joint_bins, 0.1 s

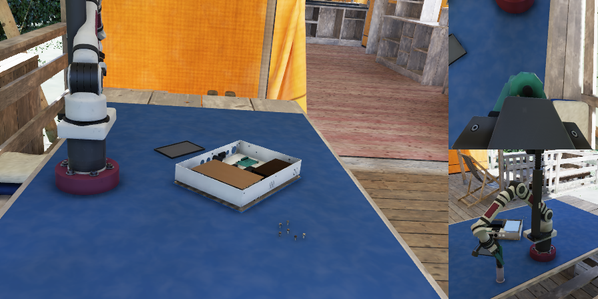R joints -99 42 85 -25 95 158, -64 354 130, 2 -44 -90, -100 -1 -1, 34. Camera 283 -1167 557, 7 93 -35, 100 -5 8

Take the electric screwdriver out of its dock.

128 125 127 126 133 126 1
